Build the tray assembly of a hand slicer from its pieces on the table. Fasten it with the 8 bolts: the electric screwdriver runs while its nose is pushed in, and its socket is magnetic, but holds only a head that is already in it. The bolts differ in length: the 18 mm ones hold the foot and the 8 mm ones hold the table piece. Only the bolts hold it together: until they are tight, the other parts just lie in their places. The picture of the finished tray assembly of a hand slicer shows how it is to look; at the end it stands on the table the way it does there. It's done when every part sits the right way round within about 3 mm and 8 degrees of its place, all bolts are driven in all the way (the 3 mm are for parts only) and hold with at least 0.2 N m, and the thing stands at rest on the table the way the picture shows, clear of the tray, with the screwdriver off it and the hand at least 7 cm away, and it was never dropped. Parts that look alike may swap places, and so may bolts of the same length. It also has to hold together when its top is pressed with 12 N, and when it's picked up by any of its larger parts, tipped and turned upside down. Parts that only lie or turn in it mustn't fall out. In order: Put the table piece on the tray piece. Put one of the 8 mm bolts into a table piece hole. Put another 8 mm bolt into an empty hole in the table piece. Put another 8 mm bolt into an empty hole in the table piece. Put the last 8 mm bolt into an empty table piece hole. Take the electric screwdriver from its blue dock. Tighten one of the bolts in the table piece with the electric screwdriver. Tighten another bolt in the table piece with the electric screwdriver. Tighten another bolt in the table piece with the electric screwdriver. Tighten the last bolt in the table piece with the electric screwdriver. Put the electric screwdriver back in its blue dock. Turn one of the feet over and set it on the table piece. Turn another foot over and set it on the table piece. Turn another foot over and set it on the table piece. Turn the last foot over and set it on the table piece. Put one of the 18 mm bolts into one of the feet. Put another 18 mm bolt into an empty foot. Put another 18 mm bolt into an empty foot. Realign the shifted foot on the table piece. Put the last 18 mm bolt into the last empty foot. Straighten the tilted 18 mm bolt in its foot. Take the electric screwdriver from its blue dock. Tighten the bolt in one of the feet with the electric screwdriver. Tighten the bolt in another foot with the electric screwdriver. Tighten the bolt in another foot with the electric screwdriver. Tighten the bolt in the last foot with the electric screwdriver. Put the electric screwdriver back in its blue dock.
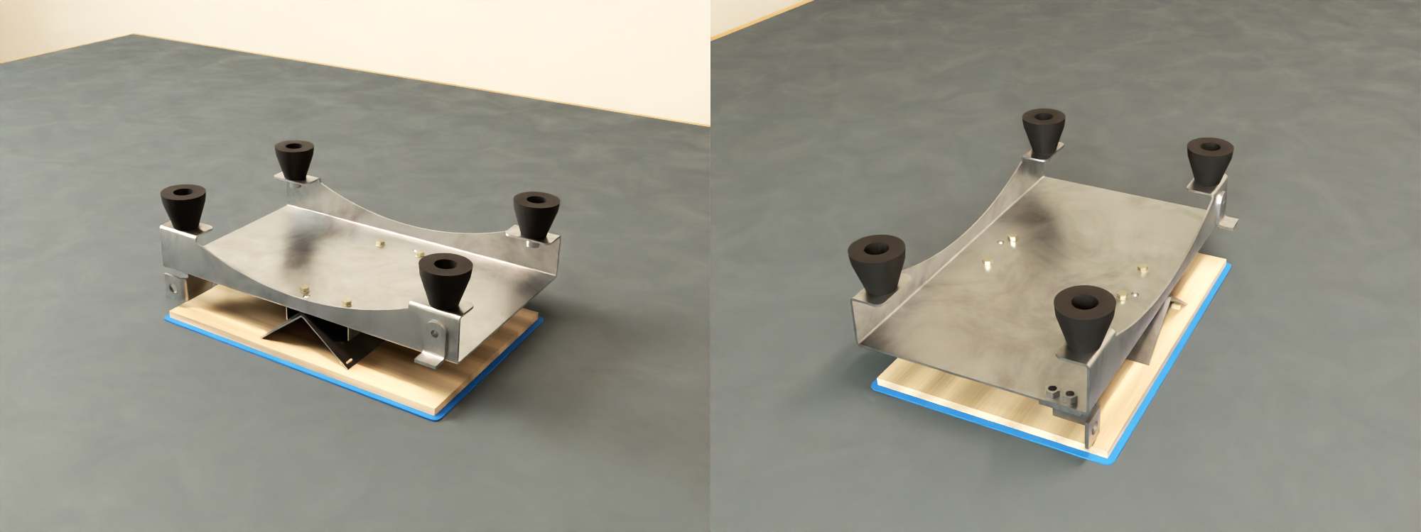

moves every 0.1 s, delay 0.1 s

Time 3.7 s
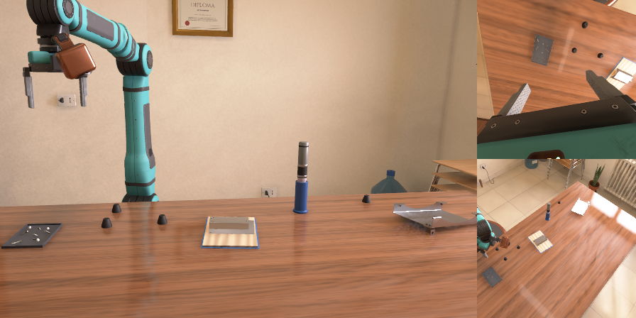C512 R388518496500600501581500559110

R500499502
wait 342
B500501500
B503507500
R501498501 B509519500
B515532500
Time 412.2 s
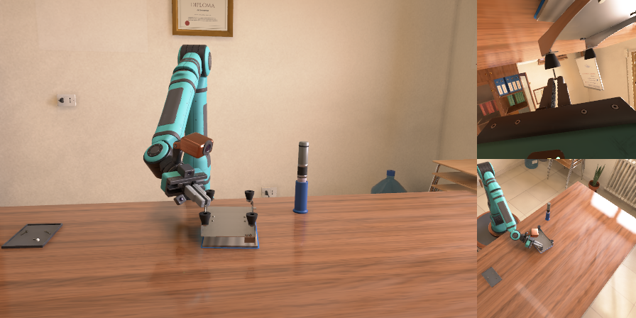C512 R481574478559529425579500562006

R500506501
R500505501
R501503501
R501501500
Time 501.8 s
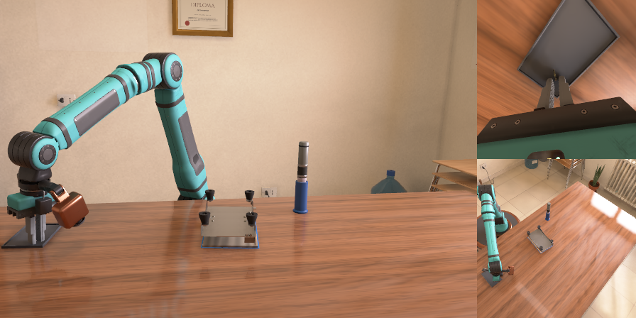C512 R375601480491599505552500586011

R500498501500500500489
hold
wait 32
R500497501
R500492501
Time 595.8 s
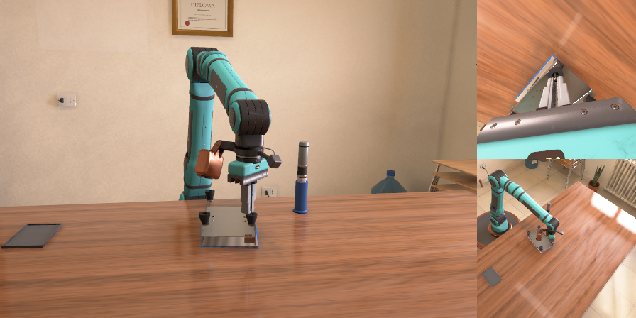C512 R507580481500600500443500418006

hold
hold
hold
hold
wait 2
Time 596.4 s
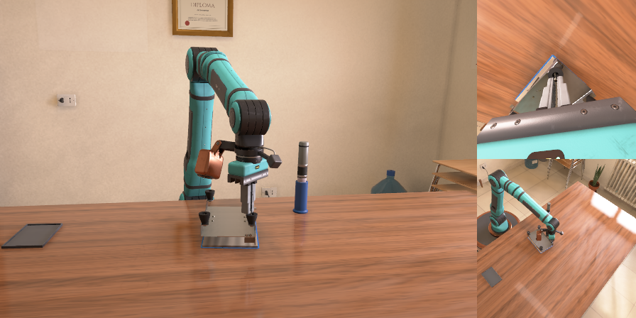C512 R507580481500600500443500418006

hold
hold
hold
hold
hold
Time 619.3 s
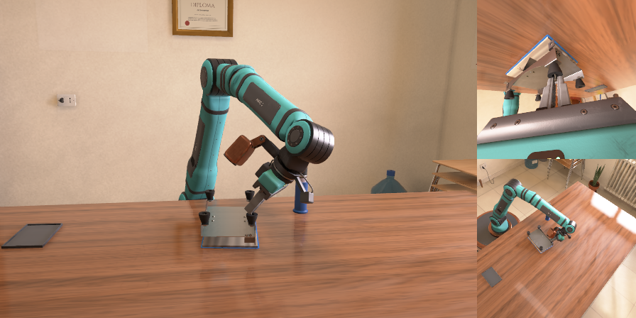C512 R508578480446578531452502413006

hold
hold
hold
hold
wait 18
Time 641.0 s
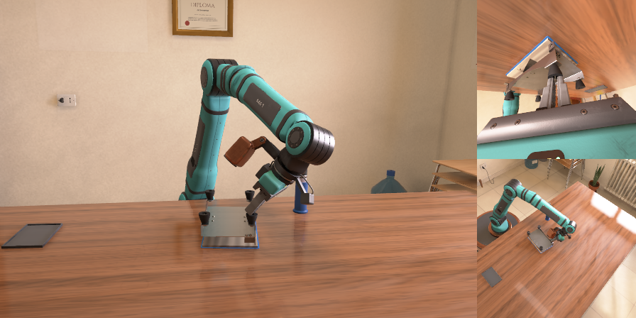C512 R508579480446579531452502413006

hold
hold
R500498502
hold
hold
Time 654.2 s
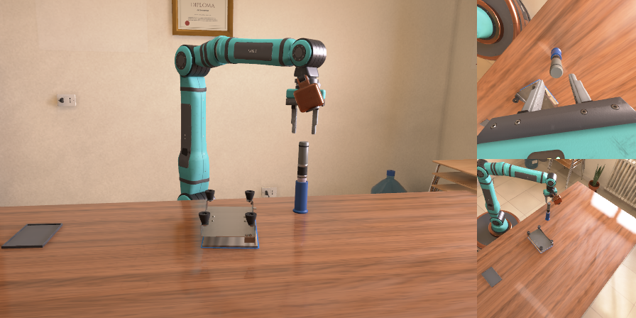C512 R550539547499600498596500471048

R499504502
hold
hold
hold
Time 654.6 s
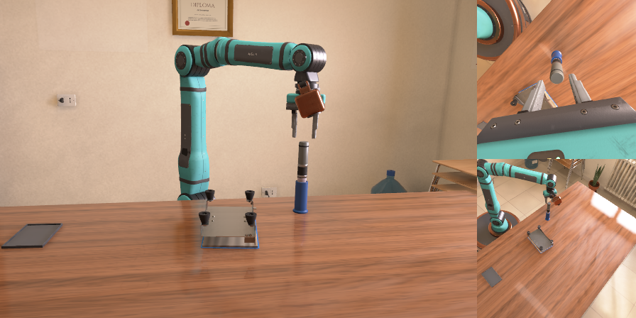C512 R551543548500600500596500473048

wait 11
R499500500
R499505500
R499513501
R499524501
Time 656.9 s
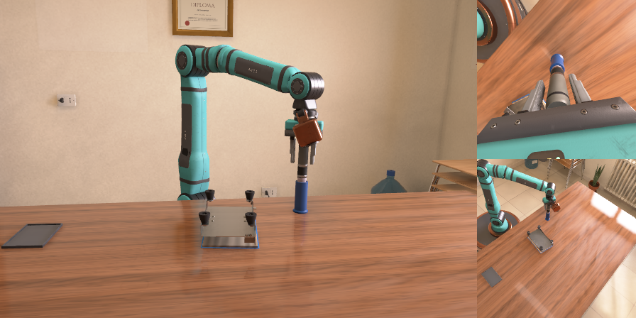C512 R550563548500600500596500473048

R499503500
R500502500
hold
R500500501
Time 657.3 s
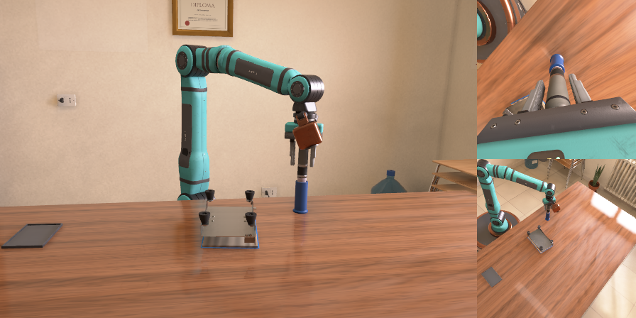C512 R550565548500600500596500473048

R500499501500500500460
R499499501500500500460
R499499501500500500460
R499499501500500500490
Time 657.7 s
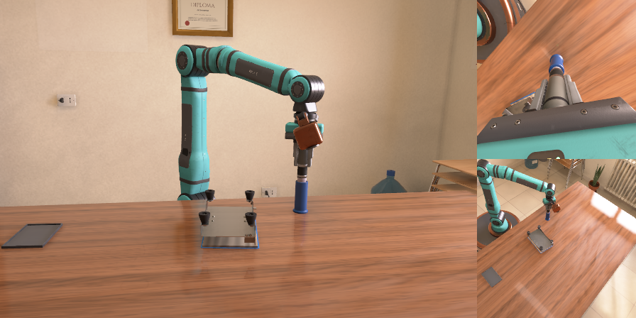C512 R551565548500600500596500473030

R499499501500500500490
R499499501500500500490
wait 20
R499496501
R499492501
R499481501
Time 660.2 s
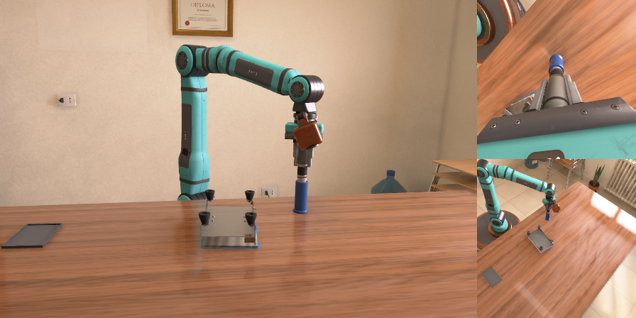C512 R551565548500600500596500473030

R500469500
R501456500
R501447500
R498441499
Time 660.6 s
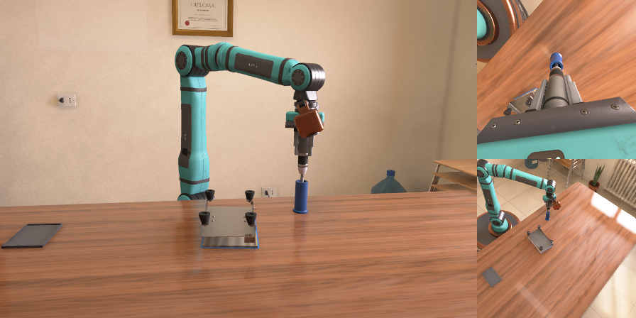C512 R551556548500600500596500473030

R495439497
R483448492
R469462484
R456479478
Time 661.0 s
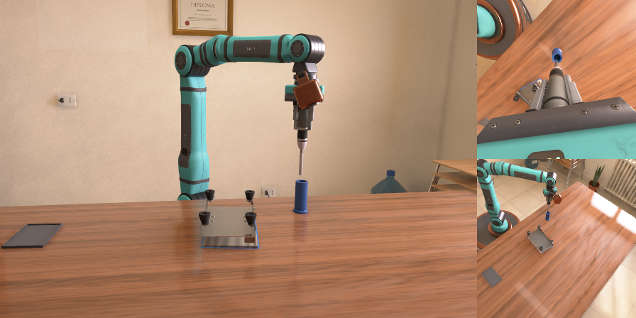C512 R548535546500600500596500473030

R449490474
R446497473
R443500472499500501500
R442502472
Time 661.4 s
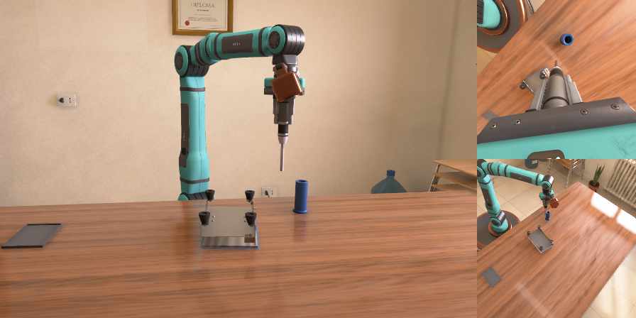C512 R531531537501600500596499473030

R443502473
R453507478
R466514484
R480519491
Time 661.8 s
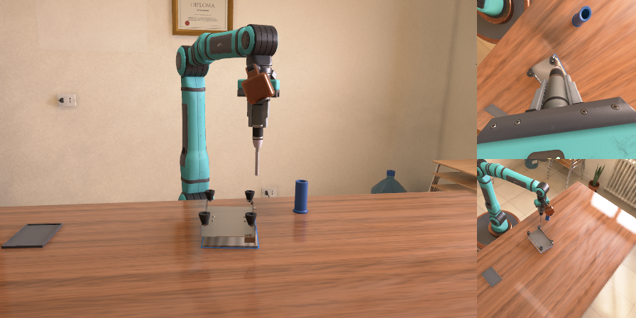C512 R513533527500600500596500473030

R489519496
R495515500
R498510501
R499507502
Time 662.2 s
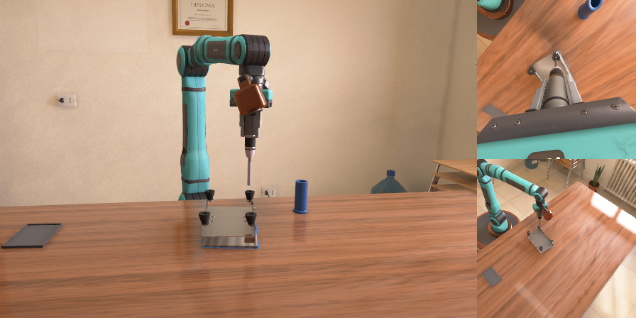C512 R509540526500600500596500473030

R500504501
R499502501
R499500502
hold
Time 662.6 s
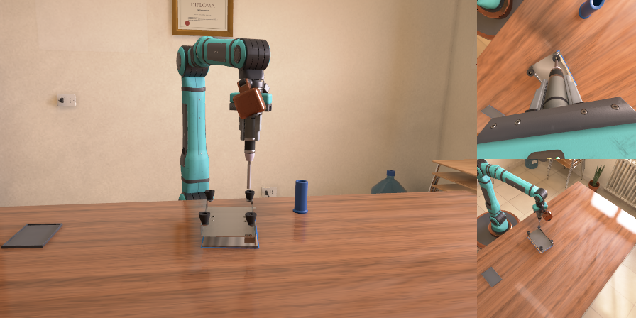C512 R509542526500600500596500473030

hold
hold
hold
hold
R500498501
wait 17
R502500503
R503502506
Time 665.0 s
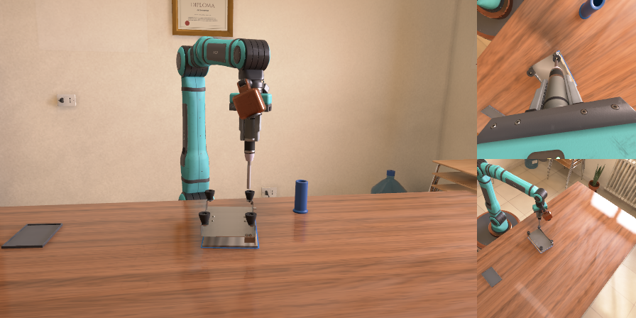C512 R509542526500600500596500473030

R504504506
R502504504
R501503501
R499502501
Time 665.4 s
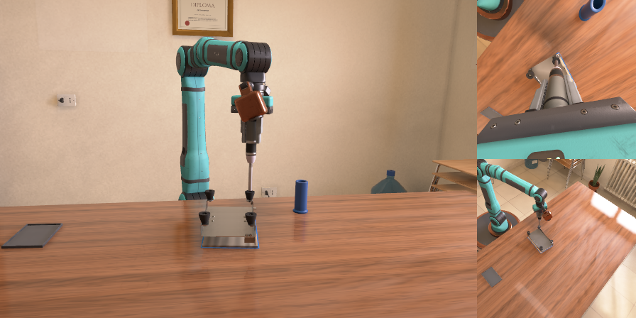C512 R510544527500600500596500473030

hold
R499500501
R499500501
hold
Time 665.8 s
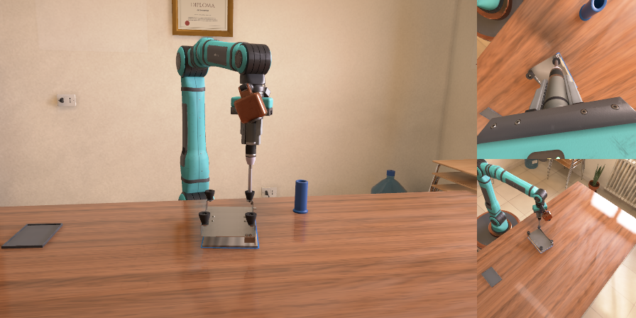C512 R509545527500600500596500473030

R499499502
R500499502
R500499501
hold
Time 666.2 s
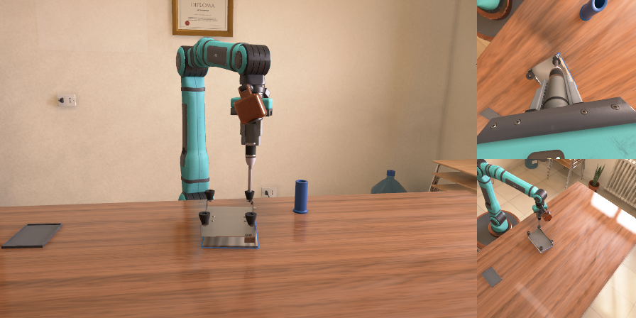C512 R509545527500600500596500473030

hold
R499498500
hold
hold
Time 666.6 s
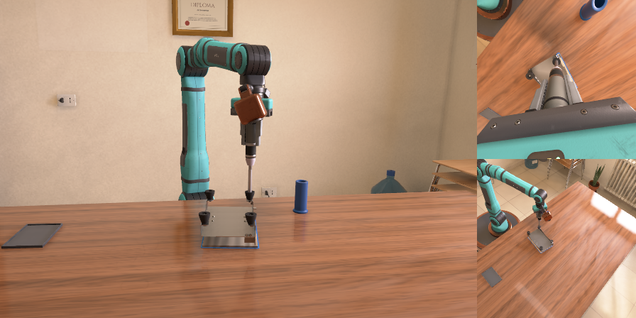C512 R509546527500600500596500473030

hold
R499498502
hold
R500499502
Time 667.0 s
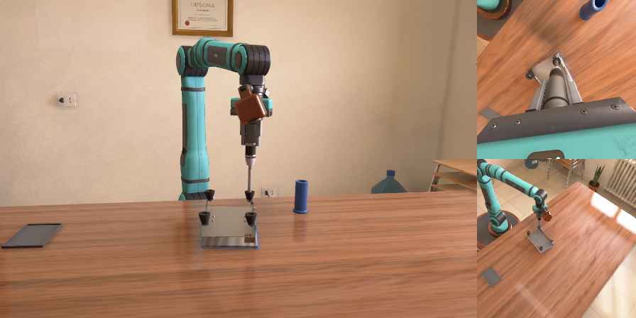C512 R509546527500600500596500473030

hold
hold
hold
hold
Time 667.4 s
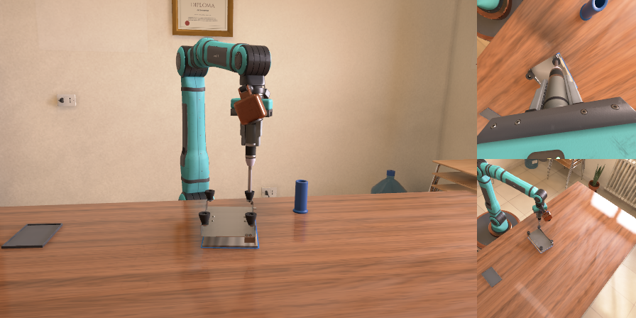C512 R509546527500600500596500473030

hold
hold
hold
hold
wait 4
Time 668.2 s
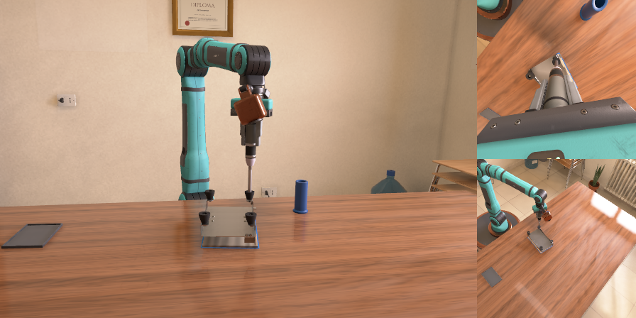C512 R509546527500600500596500473030

hold
hold
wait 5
R500498501
R501499501
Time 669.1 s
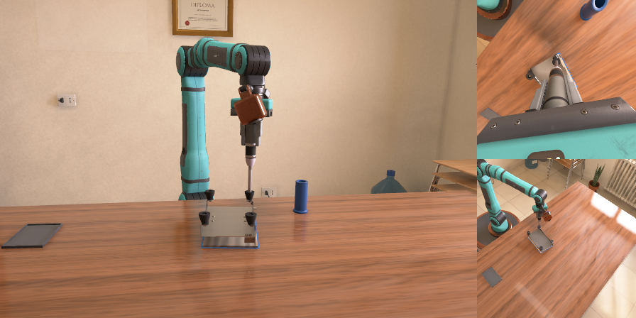C512 R509546527500600500596500473030

hold
R500499502
R498499502
R497499502
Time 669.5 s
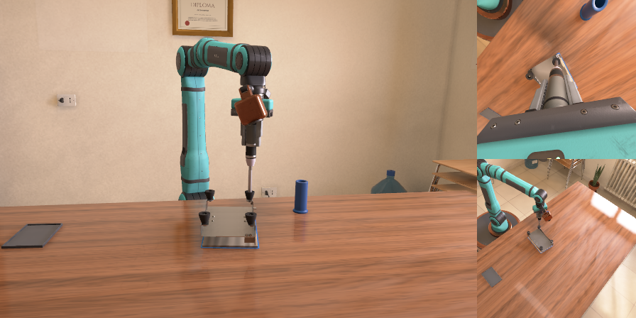C512 R510546527499600500596500473030

R497499501
R498499500
R499499499
R500499499
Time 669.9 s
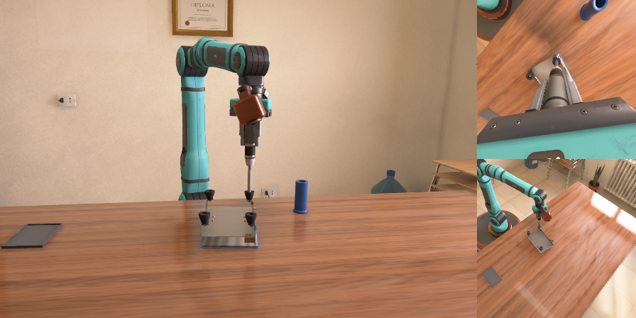C512 R509546527500600499596500473030

R501499500
R502499501
R501499502
R500499503
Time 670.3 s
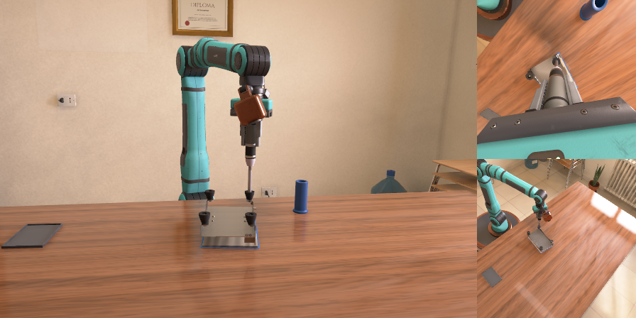C512 R509546527500600500596500473030

hold
R498499502
R498499501
R498499500
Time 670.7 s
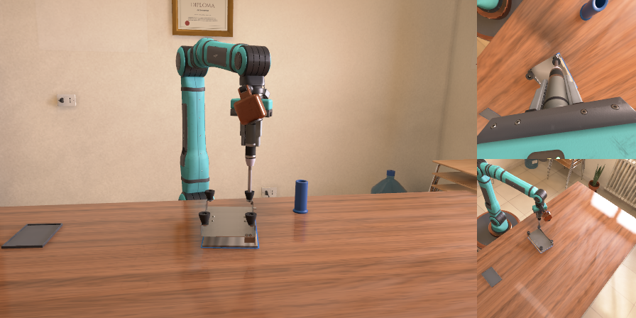C512 R509546527500600499596500473030

hold
hold
R500499501
hold
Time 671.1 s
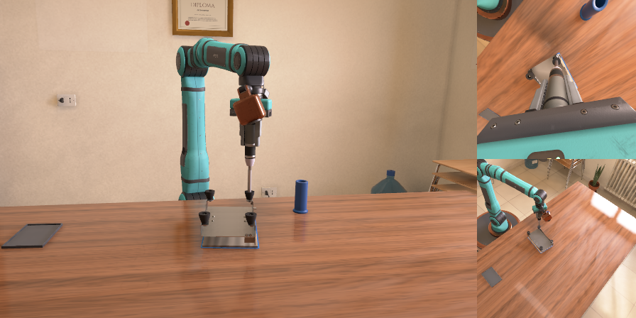C512 R509546527500600500596500473030

hold
hold
hold
hold
hold
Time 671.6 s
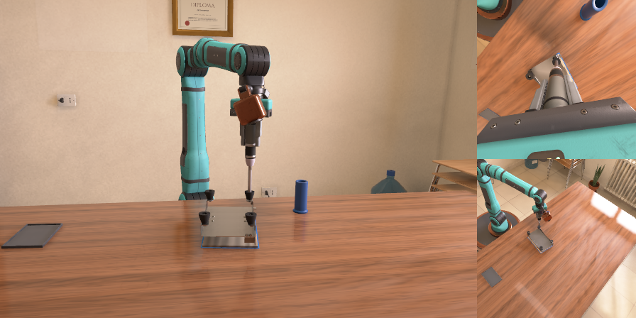C512 R509546527500600500596500473030

hold
hold
hold
hold
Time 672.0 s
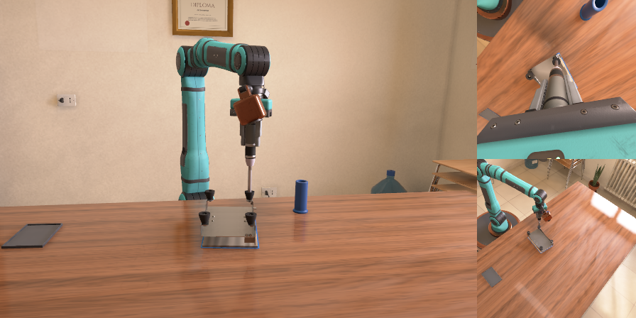C512 R509546527500600500596500473030

hold
hold
hold
hold
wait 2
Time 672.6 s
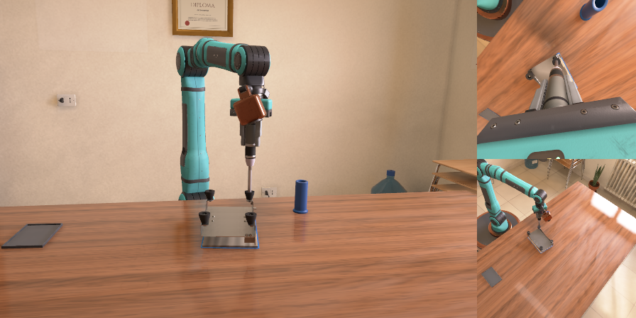C512 R509546527500600500596500473030

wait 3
R499500501
R499501501
R499502501
R500503501
R500503501
R500503501
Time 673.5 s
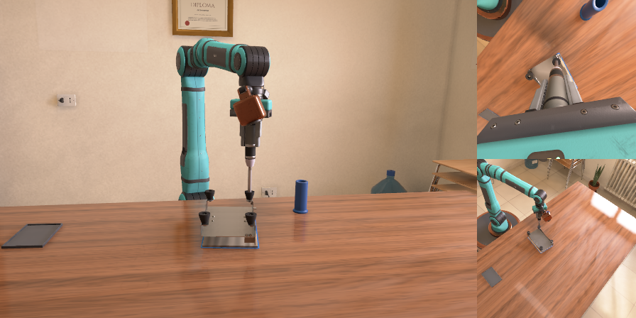C512 R509547527500600499596500473030

R500503501
hold
R500503500
hold
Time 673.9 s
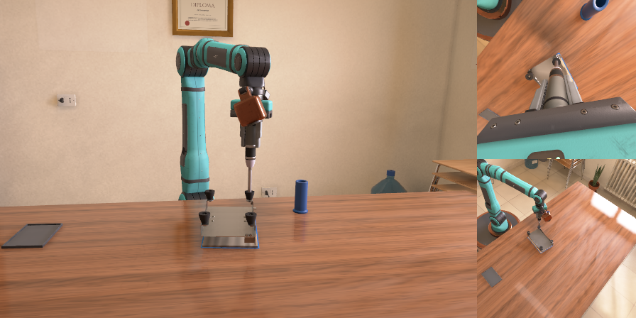C512 R509547527500600499596500473030

hold
R500503501
hold
hold
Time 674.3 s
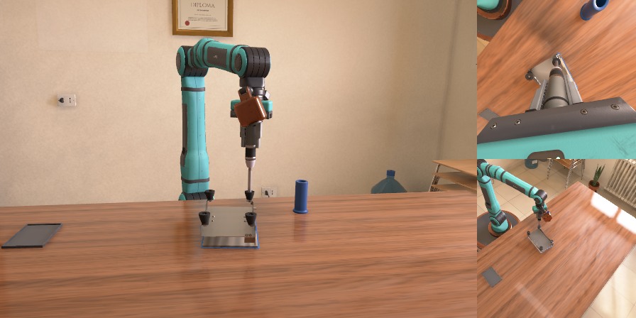C512 R509547527500600500596500473030

R499502501
hold
R500502501
hold
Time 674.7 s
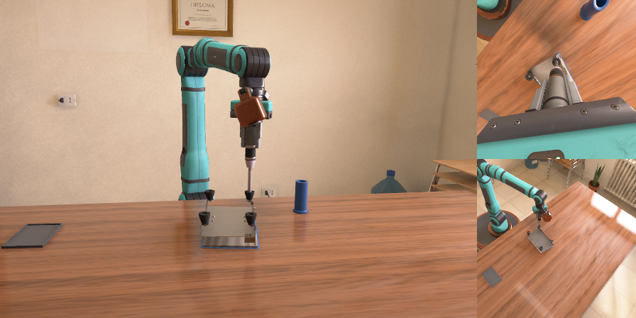C512 R509547527500600500596500473030

R500503501
hold
hold
hold
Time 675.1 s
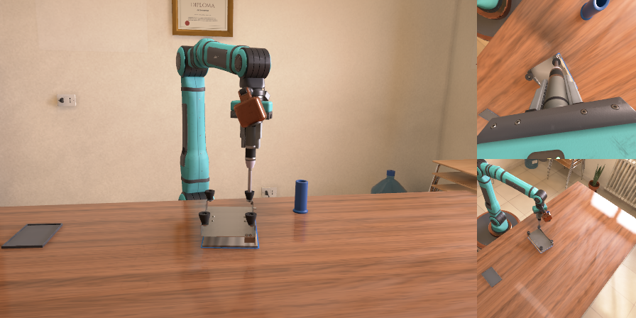C512 R509548527500600499596500473030

hold
R499502501
hold
hold
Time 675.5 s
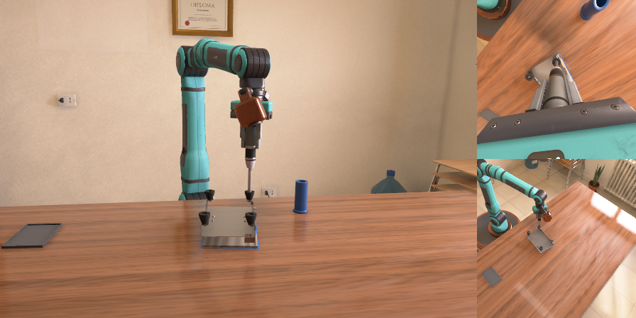C512 R509548527500600499596500473030

hold
hold
hold
R500503501
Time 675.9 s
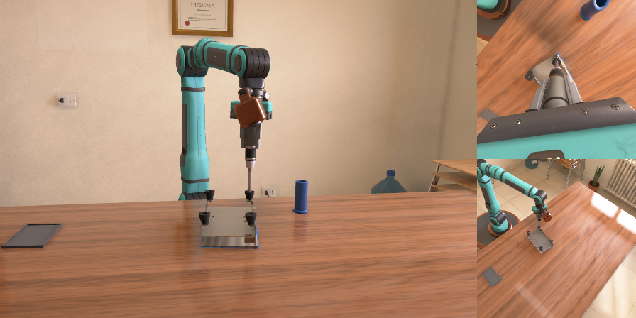C512 R509548527500600499596500473030

hold
hold
hold
hold
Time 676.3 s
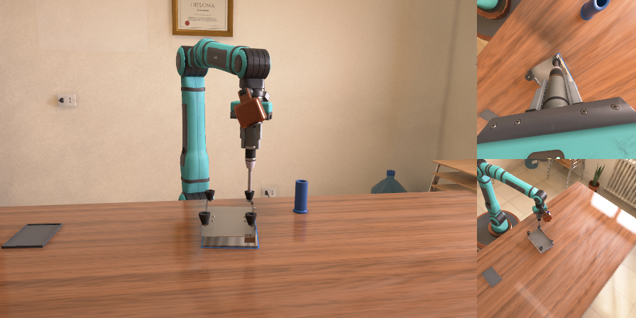C512 R509548527500600499596500473030

hold
hold
hold
R499502501
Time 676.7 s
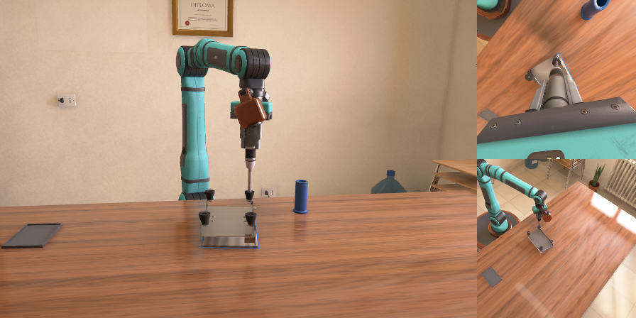C512 R509548527500600499596500473030

hold
hold
R499503501
hold
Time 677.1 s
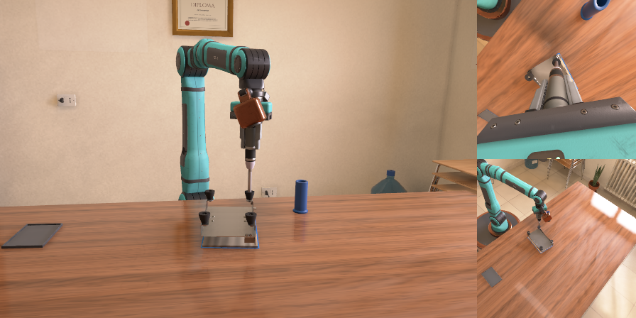C512 R509548527500600499596500473030

hold
R500502501
hold
hold
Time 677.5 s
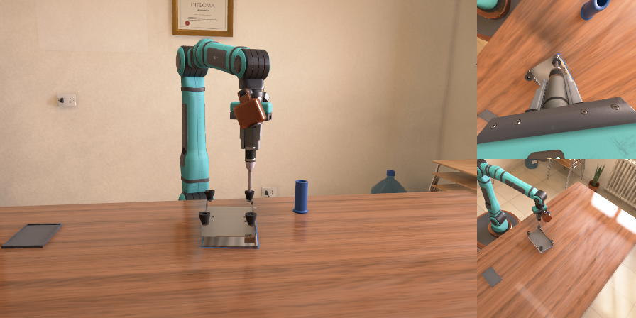C512 R509548527500600499596500473030

hold
hold
hold
hold
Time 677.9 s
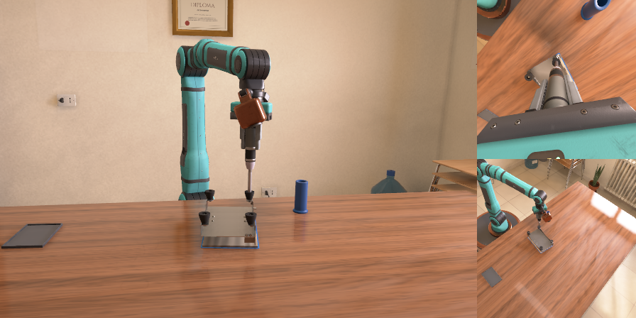C512 R509548527500600499597500474030

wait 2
R499500501
R500497501
R499490501
R499480501
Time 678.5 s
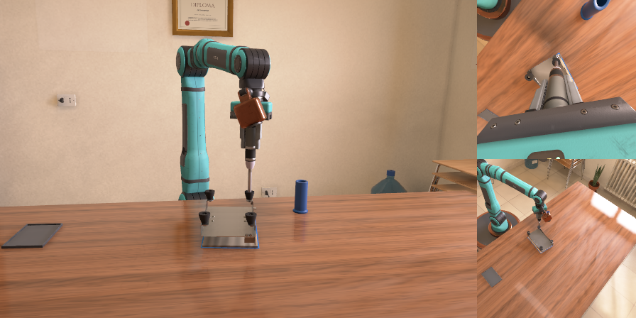C512 R509548527500600499596500473030

R493471501
R476472501
R458481500
R447491499
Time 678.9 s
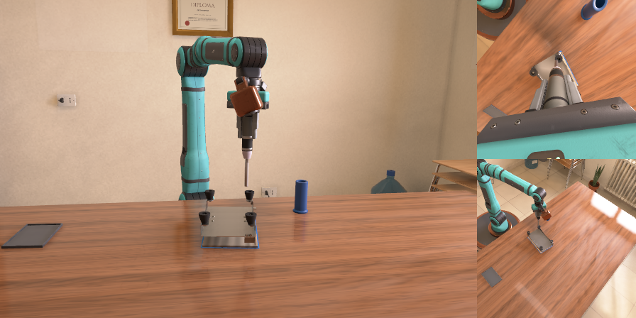C512 R505540527500600500596500473030

R446496499
R451498500
R458499501
R469501501
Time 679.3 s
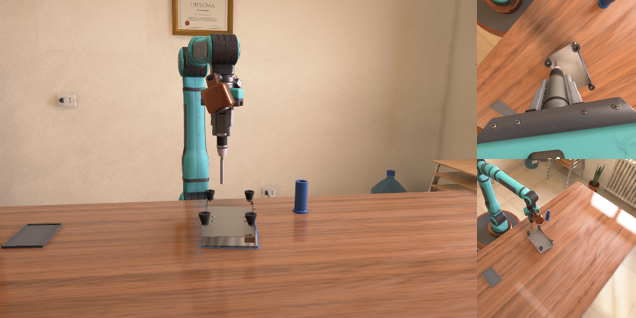C512 R489539526501600500596499473030

R479504500
R488506499
R494505500
R497504500
